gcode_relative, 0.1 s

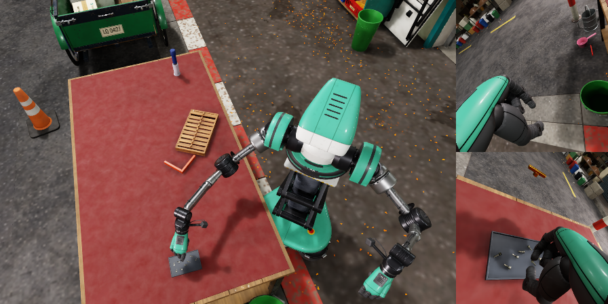R 692 -389 53, 3 1 -100, 96 28 4, 2, tips 17 34 107, 18 60 108, 7 43 74, -10 40 66, -21 39 59. L 541 350 261, 0 -1 -100, -96 26 0, 14, tips 15 -26 124, 15 -67 126, 6 -43 75, -10 -40 66, -21 -39 59. Base. Camera 1003 29 1579, -50 -27 -83, -45 89 -2

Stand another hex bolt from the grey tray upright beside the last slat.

T1 G91 G1 X-0.8 Y3.1 Z-6.0 A0.0 B0.0 C-0.5 S2.9
